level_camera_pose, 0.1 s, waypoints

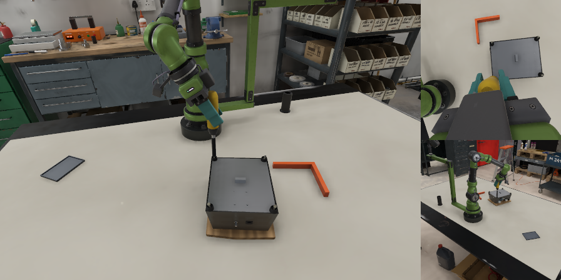R 3 279 522, 50 86 0, 1 0 -100, 35. Camera 505, -2 56 83, 100 4 0
R501570381550586500501500400035

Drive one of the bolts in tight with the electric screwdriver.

R501571381550587501503500400000
